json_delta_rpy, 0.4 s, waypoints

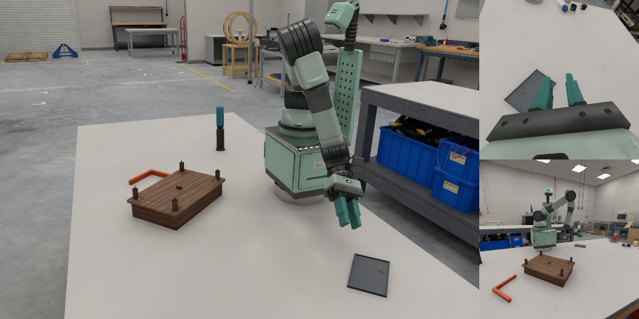R 110 441 151, 26 79 -56, 93 -5 36, 28. Camera 673 1123 659, -33 -87 -37, -94 35 1

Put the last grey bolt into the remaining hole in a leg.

{"arm": {"position": {"x": -80.7, "y": 34.3, "z": -100.0}, "rotation": {"roll": 10.6, "pitch": 20.3, "yaw": 6.8}}}
